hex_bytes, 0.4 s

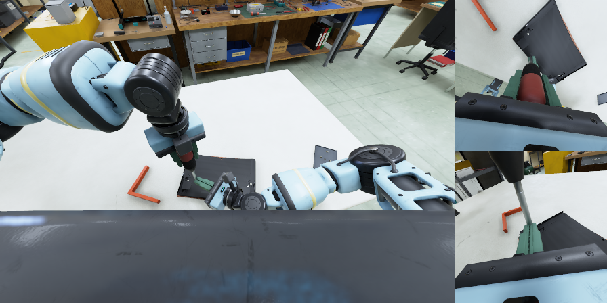R -98 492 206, -83 27 48, 50 0 87, 1. L -108 346 212, 1 100 -1, 85 0 52, 36. Base. Head 0 56. Camera 1365, 0 83 56, 100 0 0

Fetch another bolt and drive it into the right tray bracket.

800800800800800800E8D8047FD7F3800800800FF8800800800800800
